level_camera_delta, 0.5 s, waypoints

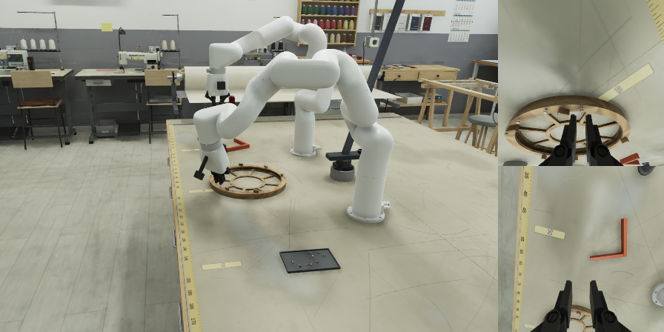R -141 414 1906, 0 100 0, 89 0 45, 24. L -99 572 1386, 16 93 32, -83 -5 56, 12. Camera 645, 1 35 93, 100 -2 0

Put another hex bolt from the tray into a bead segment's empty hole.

R500500500500499500500 L569444539500500500500
